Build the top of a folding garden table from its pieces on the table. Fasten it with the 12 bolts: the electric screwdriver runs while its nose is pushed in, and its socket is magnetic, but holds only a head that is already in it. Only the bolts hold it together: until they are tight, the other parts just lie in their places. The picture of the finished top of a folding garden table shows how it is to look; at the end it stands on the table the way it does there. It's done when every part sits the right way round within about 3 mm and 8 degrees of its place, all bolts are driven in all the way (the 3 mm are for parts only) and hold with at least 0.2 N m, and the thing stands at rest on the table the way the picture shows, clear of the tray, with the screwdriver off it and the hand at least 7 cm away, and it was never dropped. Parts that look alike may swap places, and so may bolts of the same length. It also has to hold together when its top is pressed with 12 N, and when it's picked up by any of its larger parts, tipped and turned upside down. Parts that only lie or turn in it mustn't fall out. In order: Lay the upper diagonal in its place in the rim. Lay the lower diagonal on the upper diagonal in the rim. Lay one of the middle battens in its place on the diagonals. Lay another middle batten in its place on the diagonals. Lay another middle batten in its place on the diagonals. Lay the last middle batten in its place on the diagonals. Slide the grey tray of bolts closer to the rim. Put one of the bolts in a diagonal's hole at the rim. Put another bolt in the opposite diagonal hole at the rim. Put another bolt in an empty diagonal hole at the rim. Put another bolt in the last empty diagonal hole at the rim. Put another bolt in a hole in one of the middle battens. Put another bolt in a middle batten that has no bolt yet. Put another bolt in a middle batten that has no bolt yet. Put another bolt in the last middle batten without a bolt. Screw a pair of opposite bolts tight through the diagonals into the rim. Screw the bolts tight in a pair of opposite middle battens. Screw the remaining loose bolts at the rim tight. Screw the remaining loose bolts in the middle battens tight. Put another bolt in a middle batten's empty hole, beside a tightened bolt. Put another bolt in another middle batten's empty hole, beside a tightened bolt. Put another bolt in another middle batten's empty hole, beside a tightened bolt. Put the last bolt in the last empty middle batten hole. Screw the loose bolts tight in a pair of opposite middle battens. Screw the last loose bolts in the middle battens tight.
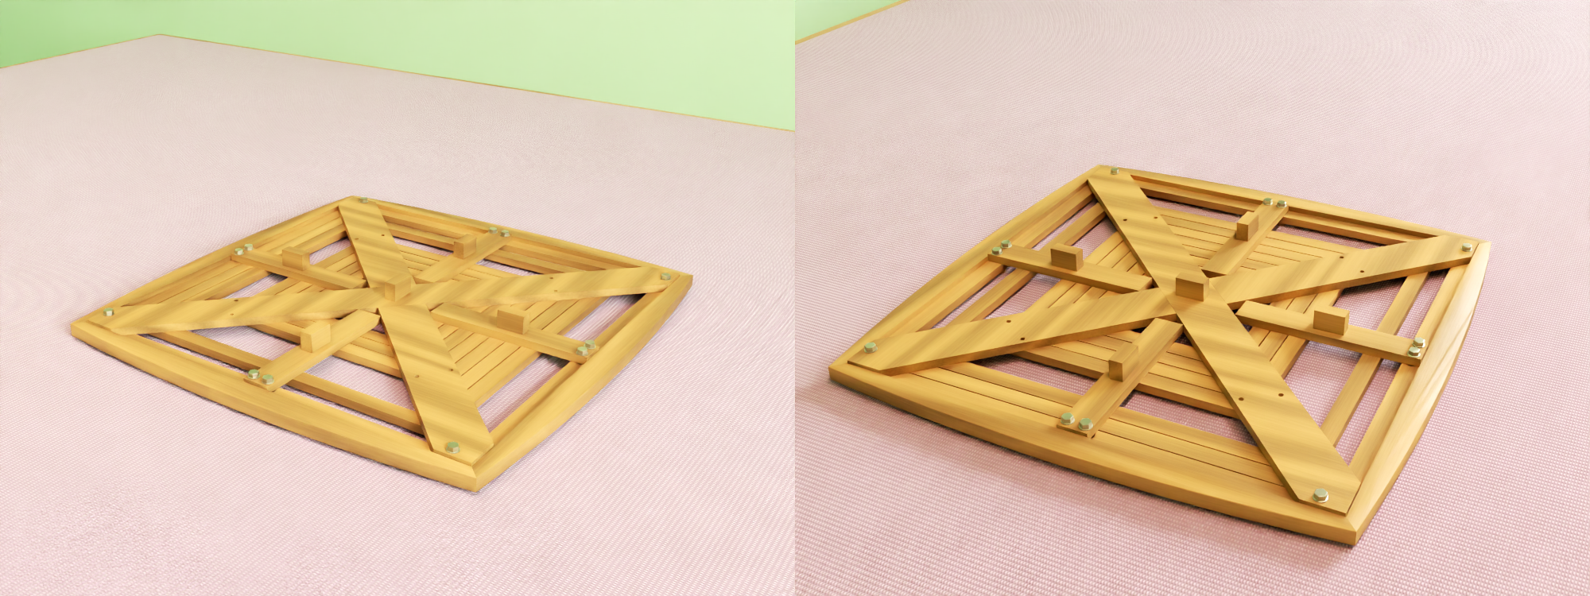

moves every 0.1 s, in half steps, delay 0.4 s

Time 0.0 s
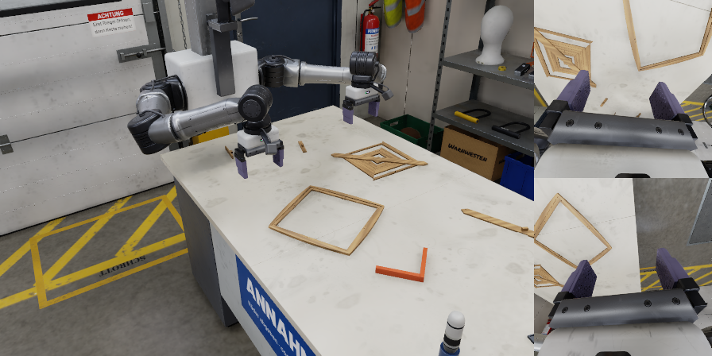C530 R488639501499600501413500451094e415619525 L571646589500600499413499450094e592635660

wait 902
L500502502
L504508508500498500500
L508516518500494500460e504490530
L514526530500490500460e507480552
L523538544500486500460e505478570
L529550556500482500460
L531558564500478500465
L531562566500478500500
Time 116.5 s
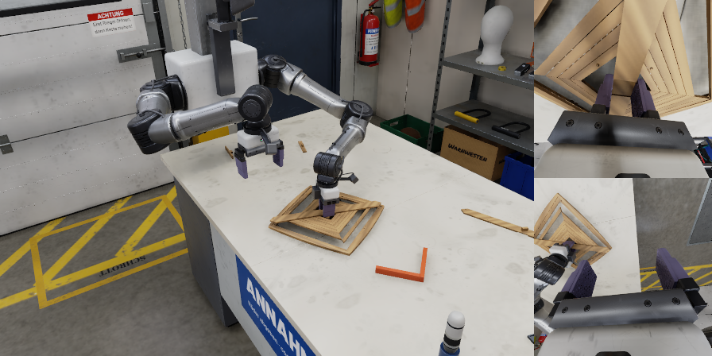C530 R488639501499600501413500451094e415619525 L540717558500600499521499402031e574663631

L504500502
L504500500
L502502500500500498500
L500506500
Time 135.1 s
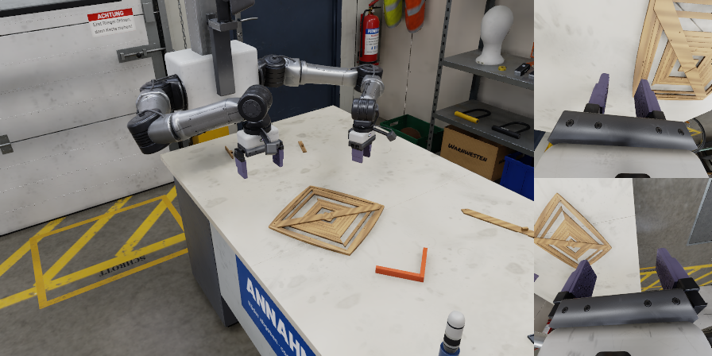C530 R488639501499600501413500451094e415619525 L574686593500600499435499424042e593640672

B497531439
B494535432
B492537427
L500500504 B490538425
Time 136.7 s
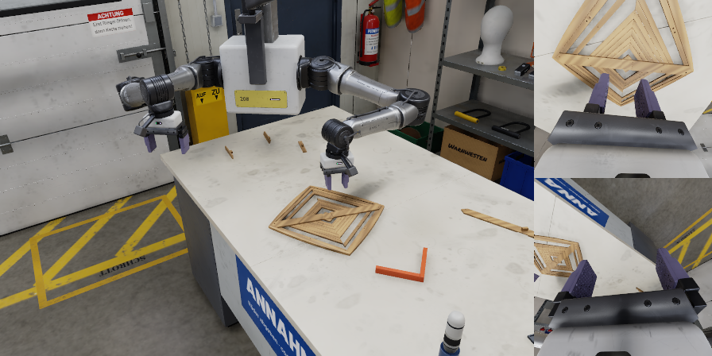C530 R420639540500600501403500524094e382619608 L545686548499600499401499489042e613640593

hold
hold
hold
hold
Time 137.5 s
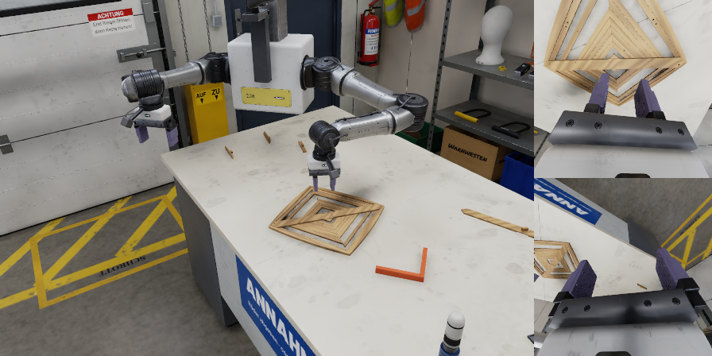C530 R411639552500600501406500535094e382619624 L536686546499600499400499500042e609640584

hold
hold
hold
hold
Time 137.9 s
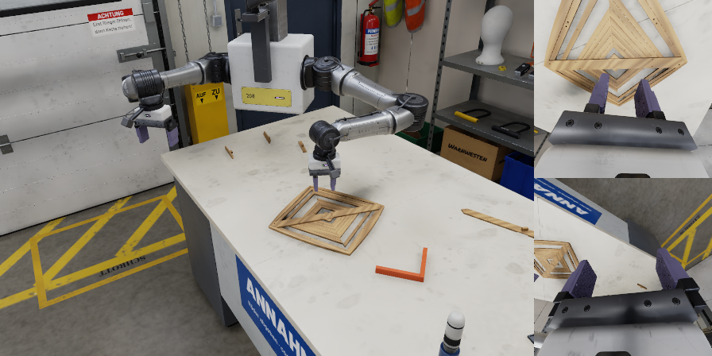C530 R411639553500600501406500535094e382619624 L537686546499600499400499500042e609640584

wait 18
L506500500
L514502500500498500500
L532506500500494500506
L554508499500490500500
L572510501500486500500
L584512499500484500500
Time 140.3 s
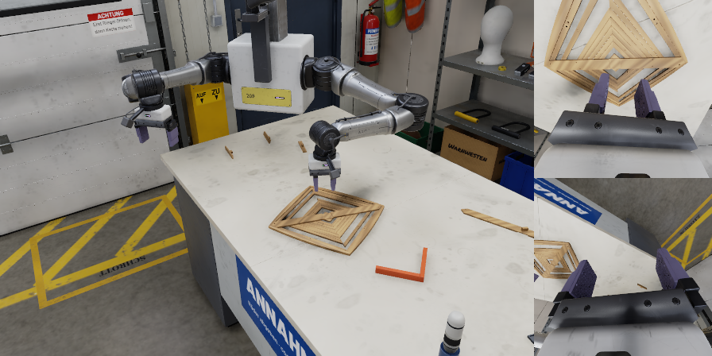C530 R411639553500600501406500535094e382619624 L537686546499600499400499500042e609640584

L594516499500484500500
L598516499500484500500
L596516499500484500500
L594514499500484500500
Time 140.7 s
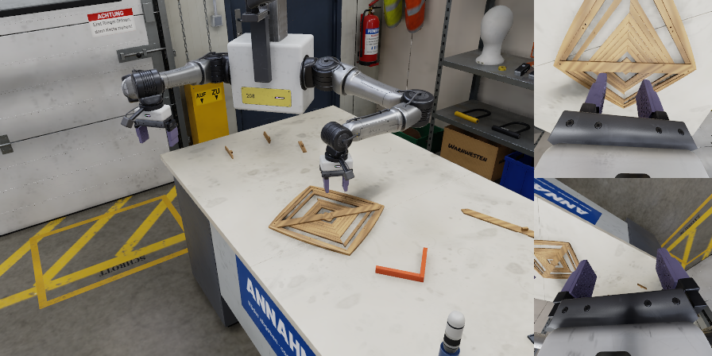C530 R411639553500600501406500535094e382619624 L548687546499600499400499493048e616639590

L594514499500482500500
L592514499500482500500
L592516499500484498500
L592516499500484498500
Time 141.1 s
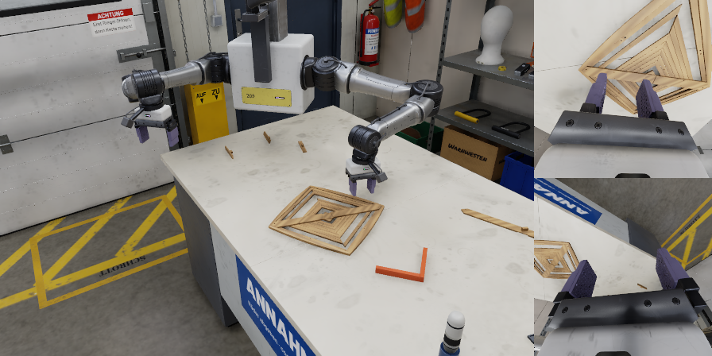C530 R411639553500600501406500535094e382619624 L569691546499600499402499481048e627636602

L592516499500484500500
L594514499500484500500
L592514499500484500500
L592516499500482500500
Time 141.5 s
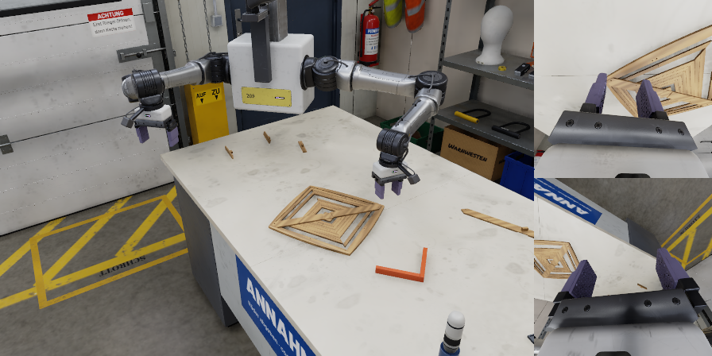C530 R411639553500600501406500535094e382619624 L589694545499600499405499468048e633632612

L592516499500482500500
L592514499500484498500
L592514499500484498500
L592514499500484500500
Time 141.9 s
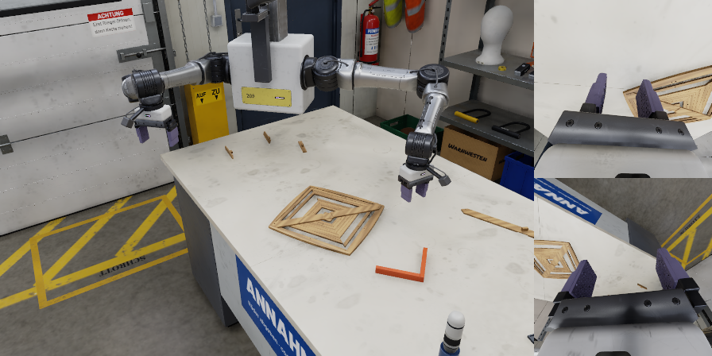C530 R411639553500600501406500535094e382619624 L610698545499600499410499457048e637628619

L594514497498484500500
L596514497500482498500
L596514497500482498500
L594514497500484500500
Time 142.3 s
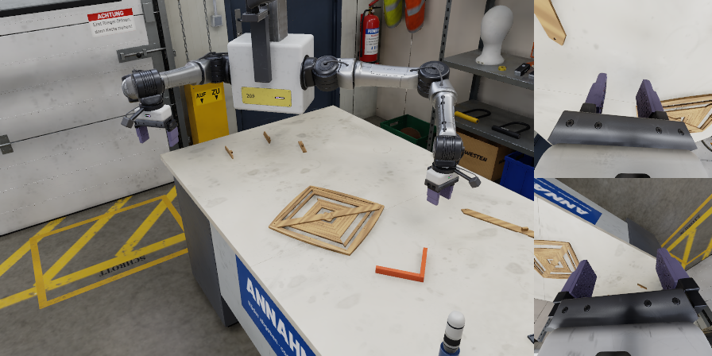C530 R411639553500600501406500535094e382619624 L630701544500600499416499445048e638627621

L586514499500486500500
L574512501500486498500
L558510501500488498500
L538508499
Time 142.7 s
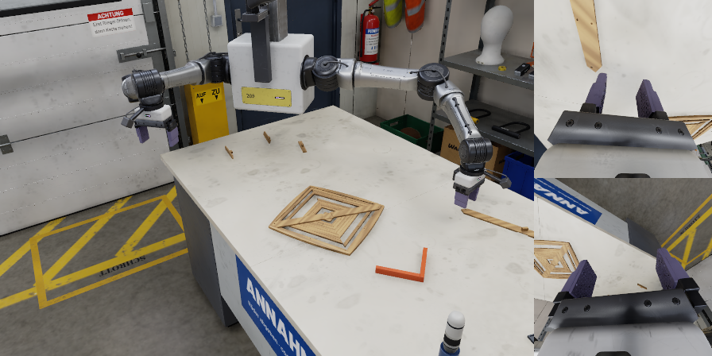C530 R411639553500600501406500535094e382619624 L654705544500600499425499433048e636630617

L520504498500498500500
L508502500500498500500
hold
L500500500
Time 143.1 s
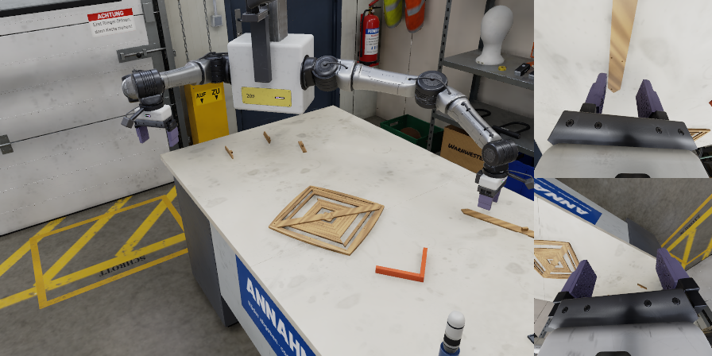C530 R411639553500600501406500535094e382619624 L668707544500600499432499427048e634634613

hold
hold
hold
hold
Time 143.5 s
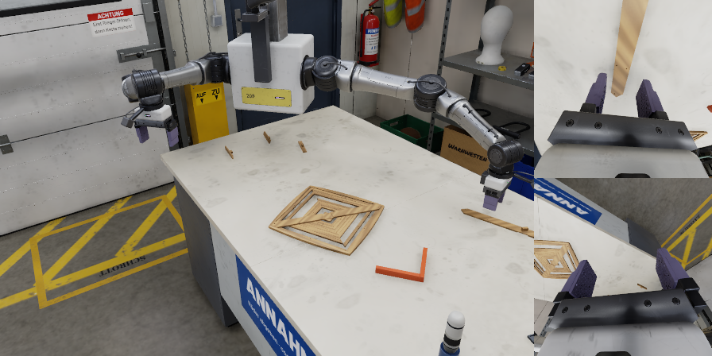C530 R411639553500600501406500535094e382619624 L671707544500600499433499426048e633636611

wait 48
L500502500500500500494
L500512500
L500528500
L500544500
L500554502
L500548502
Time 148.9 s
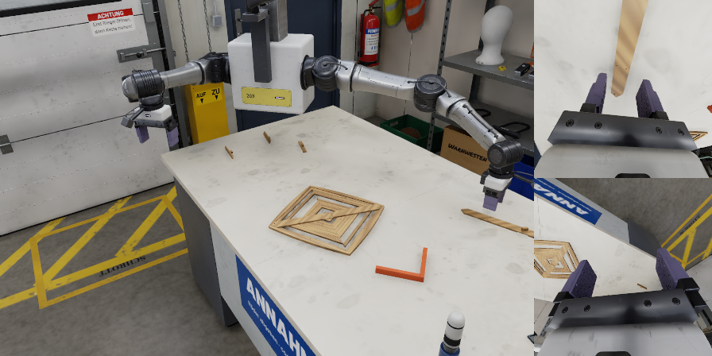C530 R411639553500600501406500535094e382619624 L671708543500600499433499426048e633636611

L500532500
L502518500498500498500
L502514500
L500510500
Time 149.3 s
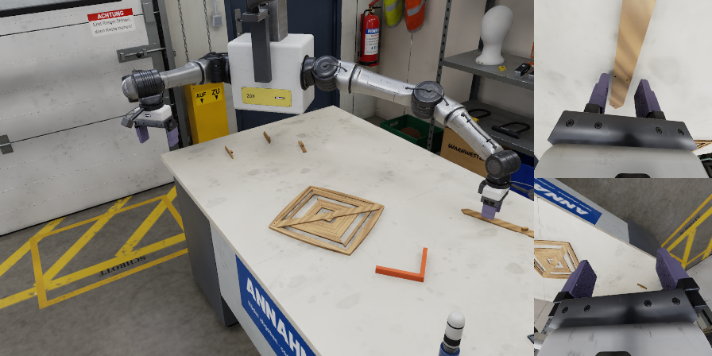C530 R411639553500600501406500535094e382619624 L671718544499600499433499426042e630641608

L498506498
hold
L502502500
L502500502500500500460
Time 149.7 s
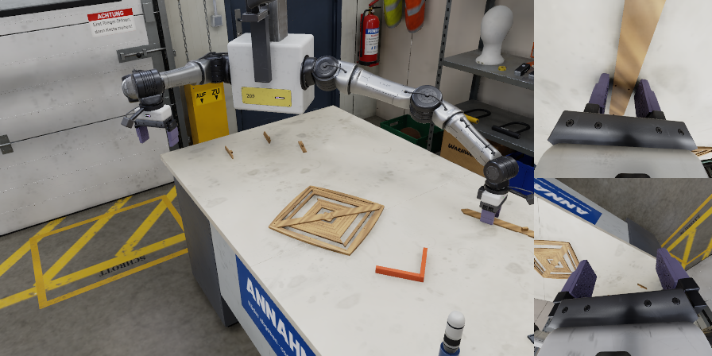C530 R411639553500600501406500535094e382619624 L671722544500600498433499426042e629644607

L500500500500500500460
hold
hold
hold
hold
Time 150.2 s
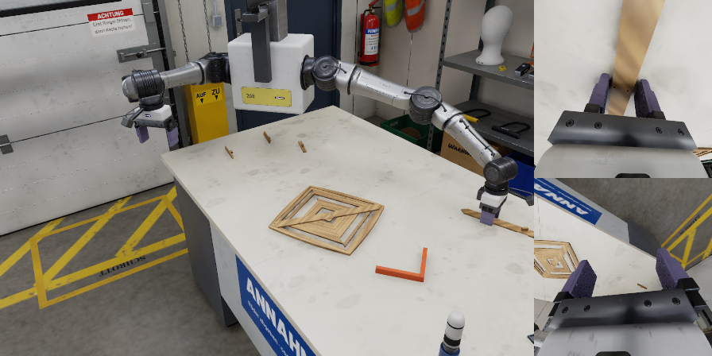C530 R411639553500600501406500535094e382619624 L671722544500600498433499426042e628644606

hold
hold
hold
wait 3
L500496500
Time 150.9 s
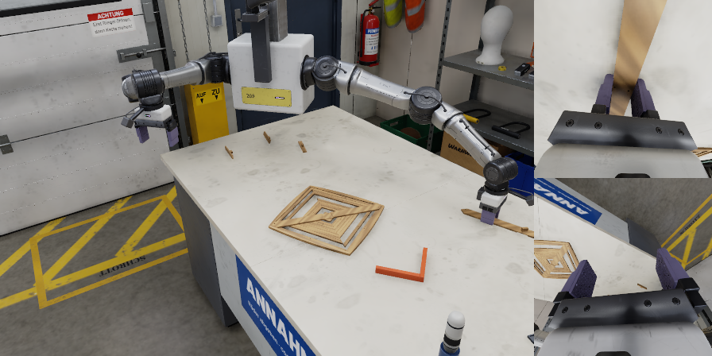C530 R411639553500600501406500535094e382619624 L671722544500600498433499426030e628645606

L500490500
L502482500
L500468500
L500456500
L500458500
L500468500
L498482500
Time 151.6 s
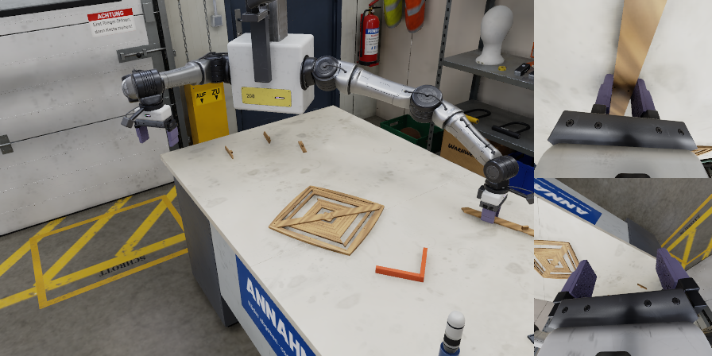C530 R411639553500600501406500535094e382619624 L671720544500600498433499426030e629643607

hold
hold
hold
hold
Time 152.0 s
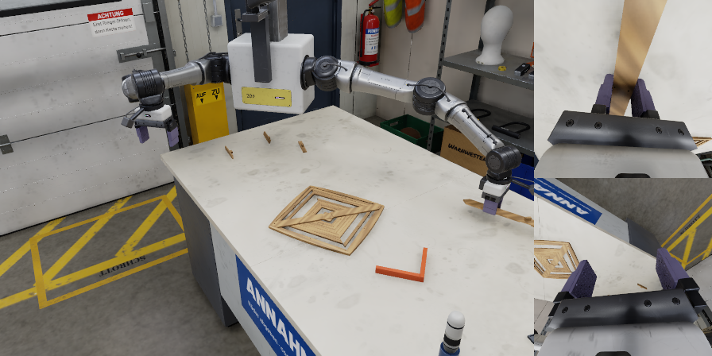C530 R411639553500600501406500535094e382619624 L671712544500600498433499426030e632638611

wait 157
R500500500500502500460
R500502504498508496460e490498508 L490498498498504502500
R500508510498518490460 L478494498496512504500
R498514520498536482500 L456492499494522506500
R498518528498550474460 L436488499490530508500
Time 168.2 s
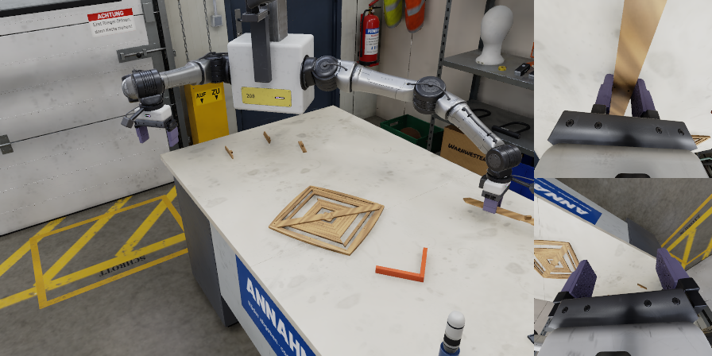C530 R411639553500600501406500535094e382619624 L671711544500600498433499426030e632637611

R498520532498558470468 L420484499484538512500
R496522534502562466500 L408482497482544514500
R497522536505562464500 L402482497480546512500
R496522534509560462500 L400480497478546512500
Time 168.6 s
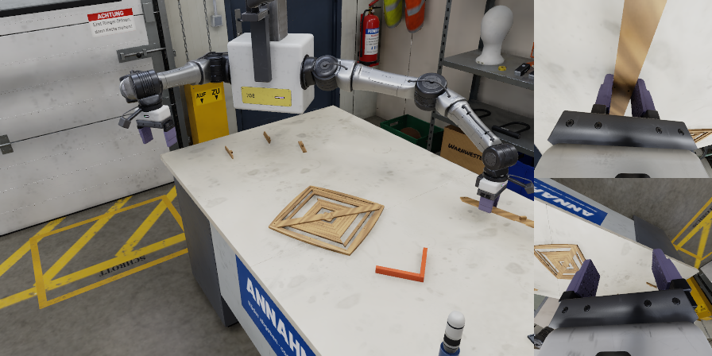C530 R411641555508600499413507549078e378621627 L666710543497600496426495433030e634634614

R496522534511558462500 L400478499476546510500e510482530
R496520534515558462500e463532557 L398476497474548510500
R498520534519556460500 L400478497474546508500e506490518
R498518532521554460500 L404478495472544506500
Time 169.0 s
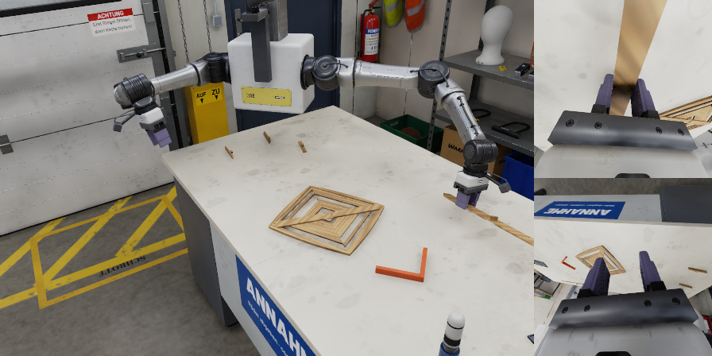C530 R411646562530595491448524582046e368630637 L646707543486598486410481461030e638626622

R498524534525552458500 L404480493470544504500
R498518534527550456500 L406478495470542504500
R496518534531546456500 L402478495468540502500
R496516534533542456500 L398476495466540502500
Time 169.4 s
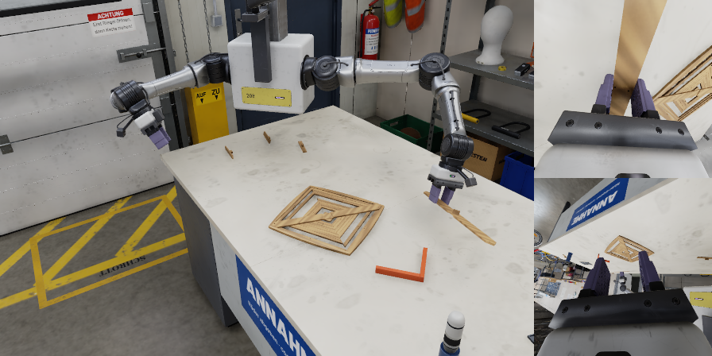C530 R411650569551584482496523597046e360637650 L624702542472593475404471498030e640622627

R496518534535538453500e483518560 L398476497466540500500
R496520534537538451500 L402478497464540499500
R494518534539536451500 L404478497462538499500
R496518534541532451500 L406476497462534499500
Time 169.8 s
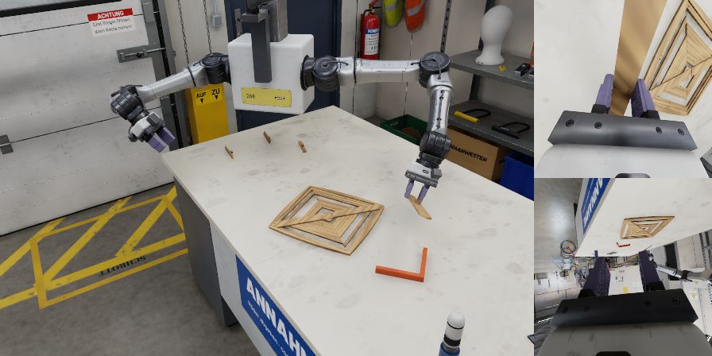C530 R410654577568569476537496593046e355645663 L603697541460585465411472535030e640622629

R496518534543526453500 L406476497462532497500
R494518534543522451500 L404478497460532495500
R494516534545520449500 L402478497458532495500
R495518536547518449500 L400478499458530495500
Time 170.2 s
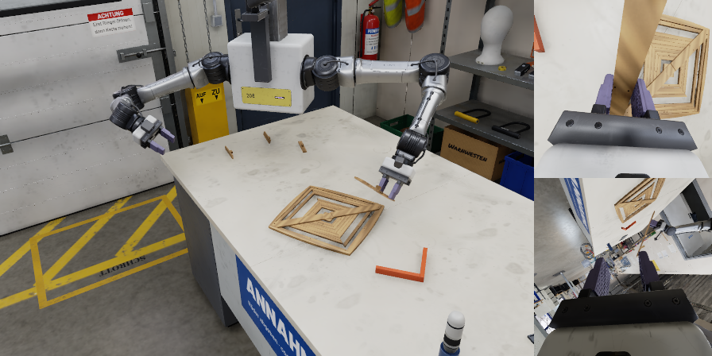C530 R409658584582549470553455572046e352649676 L580692541449574457426487566030e640623627

R494516534545512453500 L406478499458526493500
R492516532543508455500 L410478499460524493500
R492512526537506461500 L410480497458522493500
R494510522530502468500 L408480497456522491500
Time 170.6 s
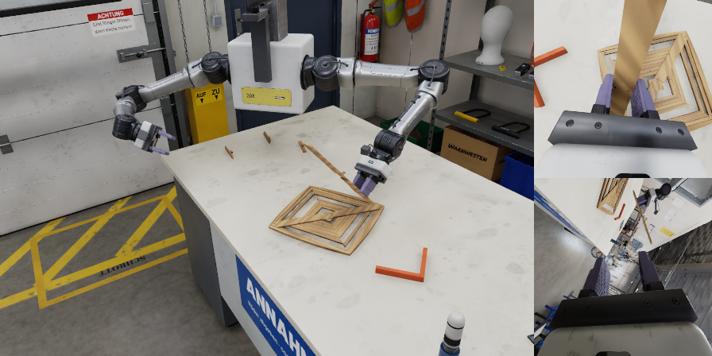C530 R408662591591526467539418541046e351653687 L559686541439562450445513583030e638627621

R498506514520500480500 L408476499454520491500
R498504506510500490500 L408476499454518491500e463548453
L408476497452516489500
L404474497450516487500
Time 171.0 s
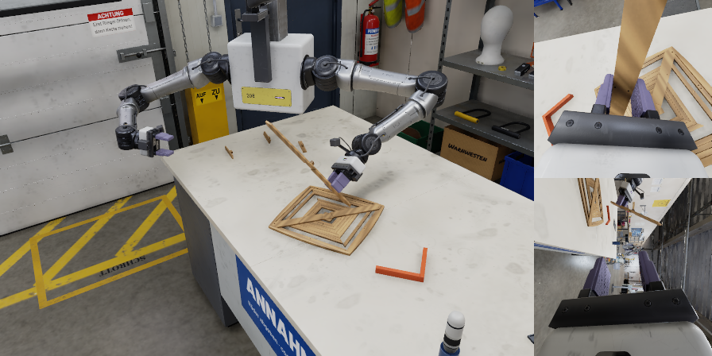C530 R406665598593506465509401509046e351655695 L538682541432549445463542583030e633635612

L402476499450514487500
L402476499450512489500
L406474499450510489500
L408476499450508487500e429544453
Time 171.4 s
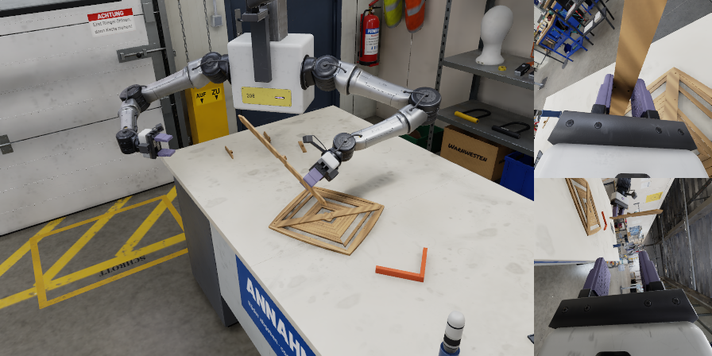C530 R406667600594499465499400499046e351656697 L517676541427534440478571567030e625646602

R512500496e498498496 L414478501454504489500
R528500492 L422480501460504491500
R548500485 L440484499470502492500
R566502477 L462490499480502494500
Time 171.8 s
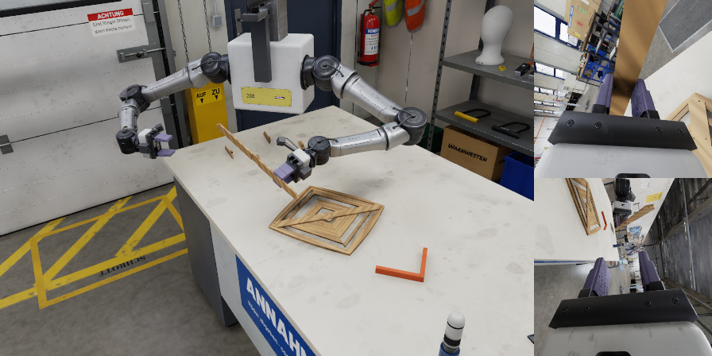C530 R406666600594499465499400499046e351656697 L496671542424517438491593536030e611658591

R566502477 L482496500490500496500
R550500483
R524498492
R508500498
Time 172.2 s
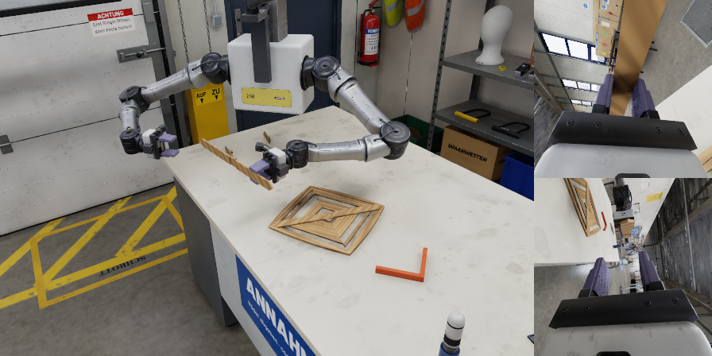C530 R411666598594499465499400499046e351657694 L479667542423503437499600506030e596665583

L500500500
hold
hold
hold
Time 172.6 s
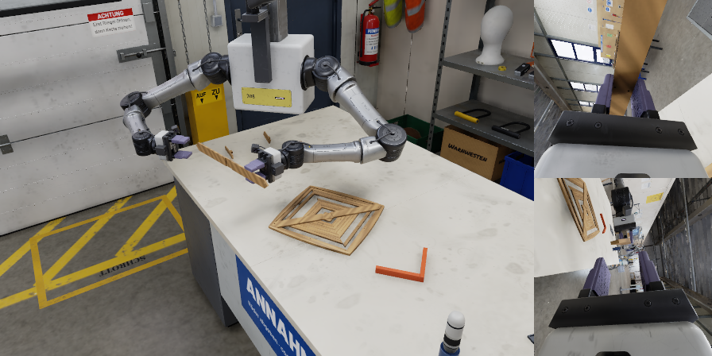C530 R422666594594499465499400499046e353660688 L476666542423501437501600501030e594666582

hold
hold
hold
hold
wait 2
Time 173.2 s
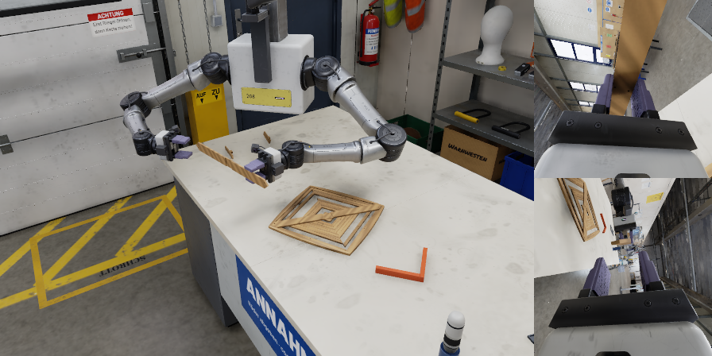C530 R422667594594499465499400499046e353661688 L476666542423502437501600501030e594666582

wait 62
R502500498
R510500496
R520498492
R532498488500498500500
R536500485
R534498486500498502500
R530498490
R524500492
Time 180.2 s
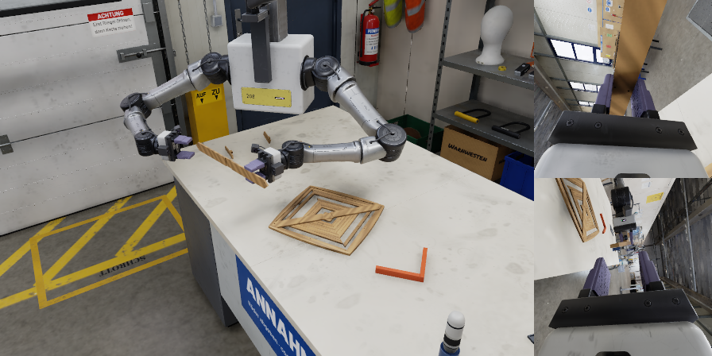C530 R425666593594499465499400499046e353661686 L476666542423502437501600501030e594666582

R516500494
R512500496
R508500498
hold
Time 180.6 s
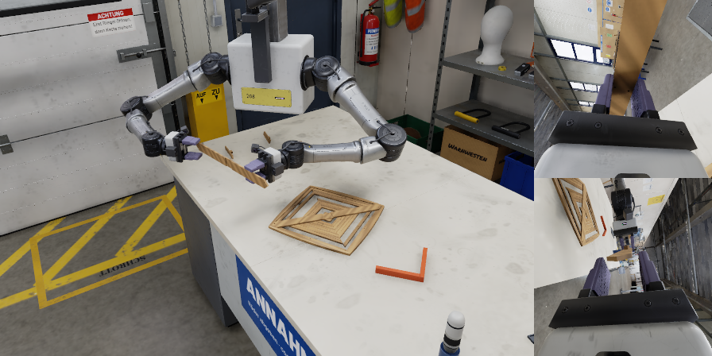C530 R432666590594500466500400499046e355663681 L476666542423502437501600501030e594666582

hold
R500500500500500500460
R500500500500500500460
R500500500500500500460
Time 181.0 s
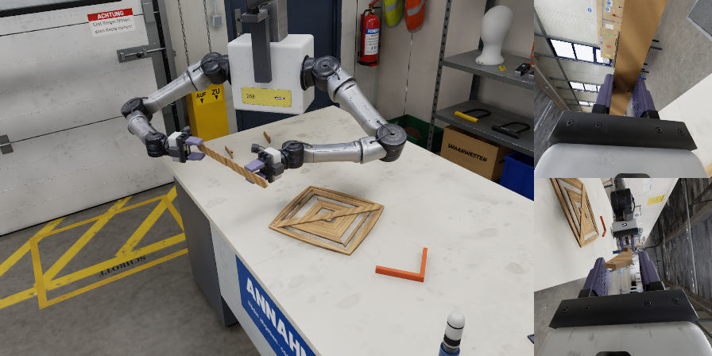C530 R435666589594500466500400499046e356664678 L476666542423502437501600501030e594666582

hold
R500500500500500500460
R500500500500500500466
hold
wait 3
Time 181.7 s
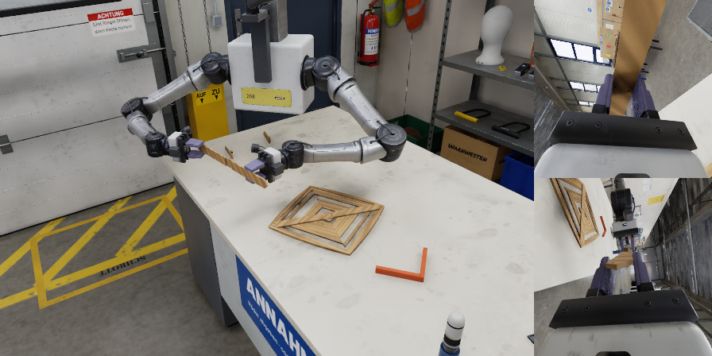C530 R435666589594500466500400499030e356664678 L476666542423501437501600502030e594666582

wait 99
L500500500500500500514
hold
hold
hold
hold
hold
hold
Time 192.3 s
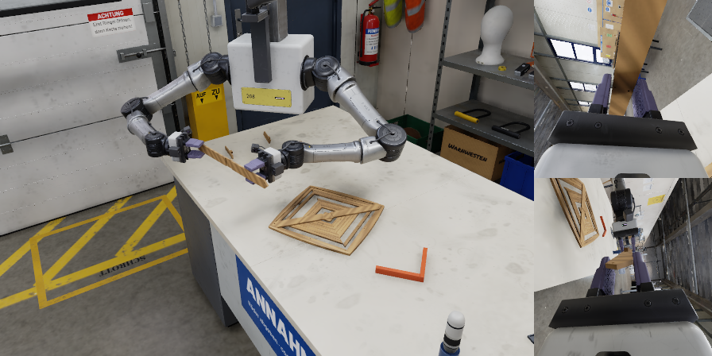C530 R435666589594500466500400499030e356664678 L476666542423501437501600502040e594666582

L504500502
L508500506
R500500500 L518500514
L528500524
L540500533500502500500
R500500500 L551498541504502500476
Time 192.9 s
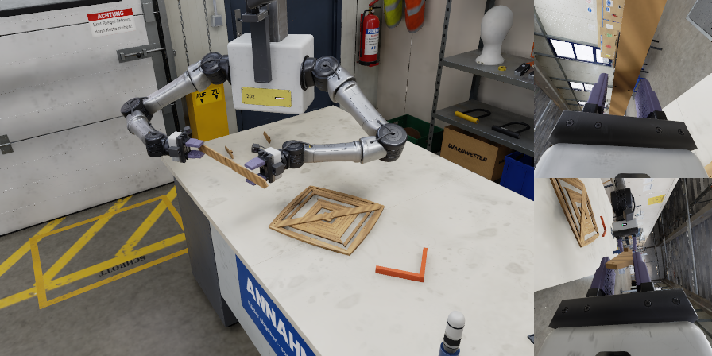C530 R435666589594500466500400499030e356664678 L477666543423501437501600502044e594666582

R496498498498502502500 L555494539518508496500
R490496498496504508500 L550490531532514490500
R482494494494508514500 L540488517540514485500
R476492492492510518500 L530488510542514483500
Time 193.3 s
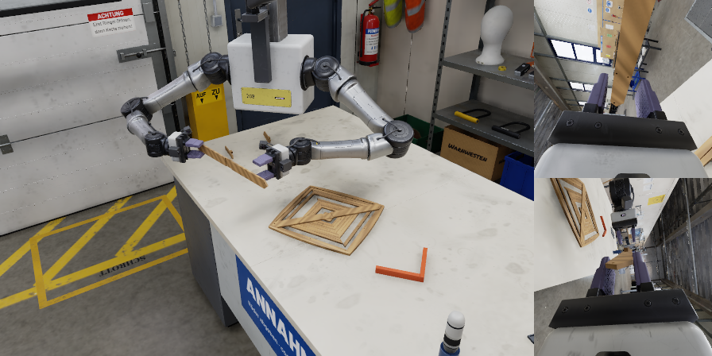C530 R435666589594500466500400499030e356664678 L484666549422502437501600502044e600665586

R472490494492512520500 L526486508544514485500
R470488496490512522500 L526486508542512485500e520412502
R468490496490512526500 L526486508538510483500
R466488494490512528500 L524486508538508483500
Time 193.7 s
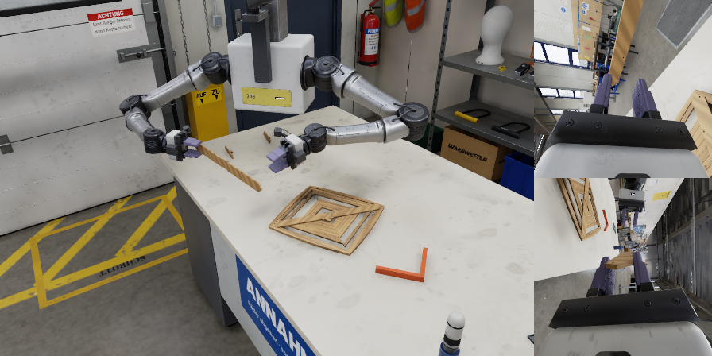C530 R431665588592508461510401503030e354659680 L495664555418526449512595529025e614647590

R466488493490512528500e488450514 L524488508538506483500e506438504
R466490493490512528500 L526488508540506481500
R466490494490510528500 L528486510542506479500
R462490495492510530500 L530486514544506475500e498494498
